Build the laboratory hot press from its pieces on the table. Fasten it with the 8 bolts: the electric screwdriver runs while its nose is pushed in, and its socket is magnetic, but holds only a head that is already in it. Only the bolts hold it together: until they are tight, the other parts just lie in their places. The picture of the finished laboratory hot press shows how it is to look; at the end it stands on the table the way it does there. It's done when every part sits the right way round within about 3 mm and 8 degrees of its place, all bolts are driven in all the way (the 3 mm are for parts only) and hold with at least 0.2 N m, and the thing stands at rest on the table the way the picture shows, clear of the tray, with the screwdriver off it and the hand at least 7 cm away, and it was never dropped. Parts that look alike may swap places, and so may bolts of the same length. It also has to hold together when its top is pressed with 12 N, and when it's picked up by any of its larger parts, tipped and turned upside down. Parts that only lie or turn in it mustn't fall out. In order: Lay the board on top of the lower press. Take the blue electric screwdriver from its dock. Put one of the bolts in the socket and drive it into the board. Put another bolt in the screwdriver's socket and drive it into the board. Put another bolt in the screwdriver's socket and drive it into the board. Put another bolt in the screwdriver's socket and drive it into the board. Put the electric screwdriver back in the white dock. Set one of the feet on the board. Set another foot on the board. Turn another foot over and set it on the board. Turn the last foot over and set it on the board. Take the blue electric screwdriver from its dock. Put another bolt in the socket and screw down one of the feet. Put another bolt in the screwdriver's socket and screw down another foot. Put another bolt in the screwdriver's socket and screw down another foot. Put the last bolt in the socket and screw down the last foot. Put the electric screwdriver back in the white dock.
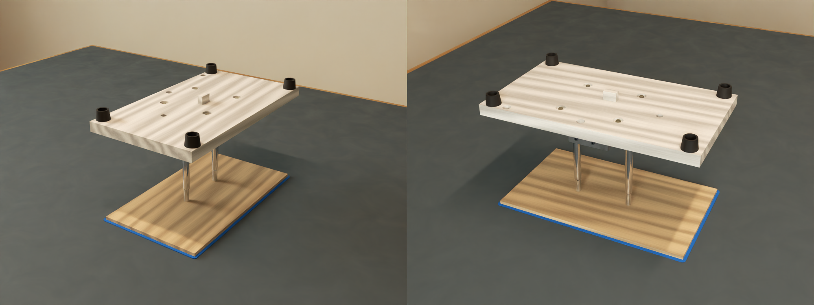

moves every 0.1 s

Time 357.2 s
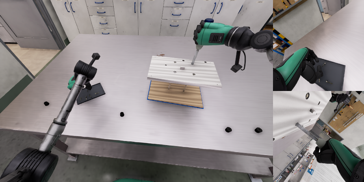C550 R564555376504509599401515502000t535564602i520538567m505537567r491533562l478532559e608568252 L428616354503598518595503470004t518467607i518439608m506456574r490459566l479461560e424598261 E506539

hold
R499507501r498511495
hold
hold
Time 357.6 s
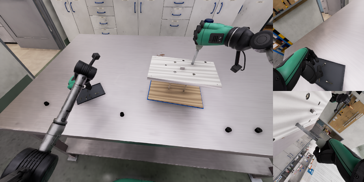C550 R564555376504509600401515502000t535564602i520538567m505537567r491533562l478532559e608568252 L428616354503598518595503470004t518467607i518439608m506456574r490459566l479461560e424598261 E506539

hold
hold
R500507501m500508493
Ri500506491
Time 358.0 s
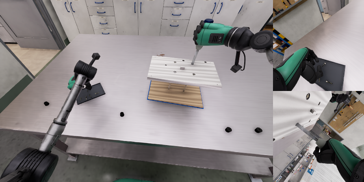C550 R564555376504509600401515502000t535564602i520538567m505537567r491533562l478532559e608568252 L428616354503598518595503470004t518467607i518439608m506456574r490459566l479461560e424598261 E506539

hold
hold
hold
hold
